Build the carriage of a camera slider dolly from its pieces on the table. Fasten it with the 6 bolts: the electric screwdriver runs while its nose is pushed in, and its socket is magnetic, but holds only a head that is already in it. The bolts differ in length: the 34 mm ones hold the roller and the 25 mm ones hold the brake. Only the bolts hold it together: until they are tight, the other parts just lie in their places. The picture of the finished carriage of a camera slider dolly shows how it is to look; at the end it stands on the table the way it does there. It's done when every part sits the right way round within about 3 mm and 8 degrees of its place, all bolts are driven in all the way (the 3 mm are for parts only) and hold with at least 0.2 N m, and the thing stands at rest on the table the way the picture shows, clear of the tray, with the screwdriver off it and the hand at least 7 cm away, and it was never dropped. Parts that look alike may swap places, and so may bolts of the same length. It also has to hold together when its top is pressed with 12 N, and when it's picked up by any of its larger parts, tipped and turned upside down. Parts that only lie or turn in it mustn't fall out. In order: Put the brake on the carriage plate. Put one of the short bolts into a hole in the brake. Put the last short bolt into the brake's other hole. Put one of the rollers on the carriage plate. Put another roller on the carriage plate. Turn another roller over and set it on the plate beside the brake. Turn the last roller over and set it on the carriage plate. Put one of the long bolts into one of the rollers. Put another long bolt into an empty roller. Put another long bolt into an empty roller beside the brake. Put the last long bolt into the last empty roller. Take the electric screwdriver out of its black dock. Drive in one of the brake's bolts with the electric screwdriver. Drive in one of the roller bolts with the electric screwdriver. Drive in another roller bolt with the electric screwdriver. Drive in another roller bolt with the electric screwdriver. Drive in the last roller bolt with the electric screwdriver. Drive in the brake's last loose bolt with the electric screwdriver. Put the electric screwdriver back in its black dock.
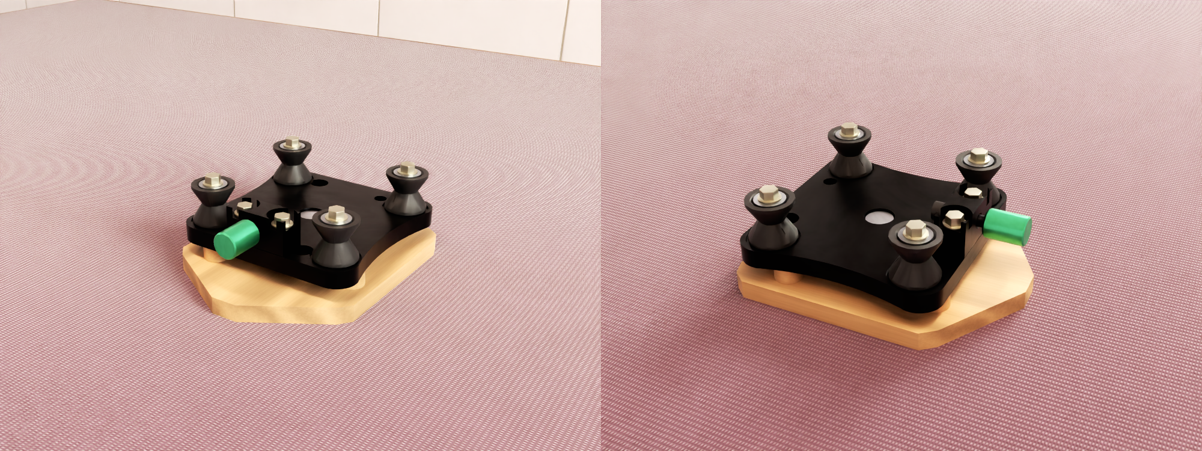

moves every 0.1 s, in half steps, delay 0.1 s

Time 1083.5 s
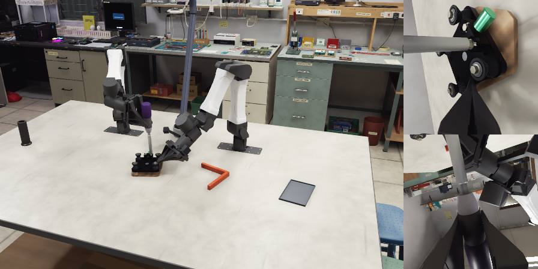C525 R449646595589515458544494590031 L454685588431558457551581529000

R501504498
hold
hold
hold
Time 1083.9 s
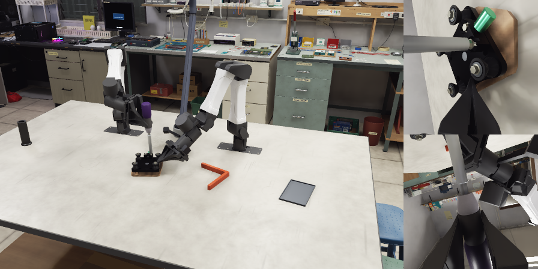C525 R449646595589515458544493590031 L454685588431558457551581529000

hold
hold
hold
hold
